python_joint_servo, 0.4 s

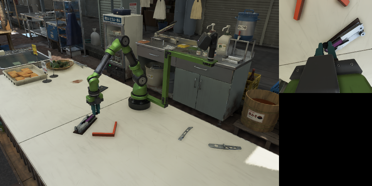R joints 18 20 18 115 -23 54 -96, 370 -17 85, 0 0 -100, 100 -6 0, 18. Camera 954 982 785, -62 -64 -45, -72 69 1
arm.servo_j([0.323, 0.353, 0.321, 2.006, -0.399, 0.942, -1.679])
arm.gripper.move(0.018)

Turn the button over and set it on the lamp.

arm.servo_j([0.416, 0.437, 0.338, 1.918, -0.452, 0.956, -2.000])
arm.gripper.move(0.012)
